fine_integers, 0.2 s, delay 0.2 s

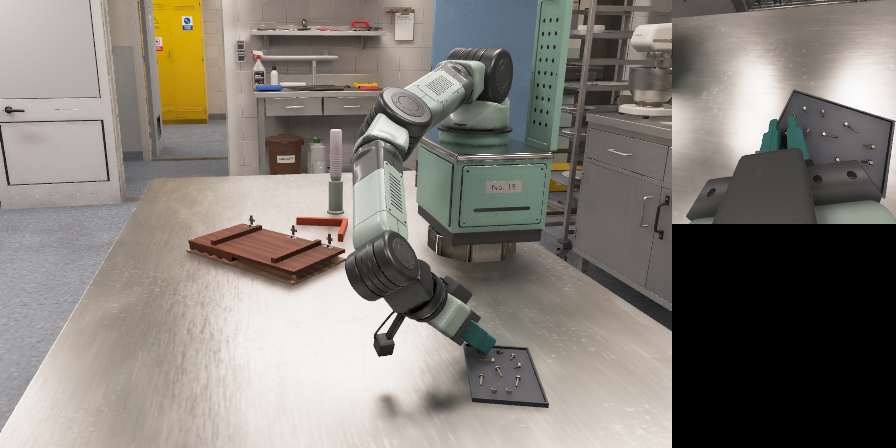R 172 465 24, -74 -21 -64, -27 96 0, 13. Camera 513 1210 443, -16 -94 -29, -99 16 0
17210,46486,2405,3108,-22542,1438,1321

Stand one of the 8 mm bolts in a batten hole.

17219,46497,2091,3106,-22542,1442,1321
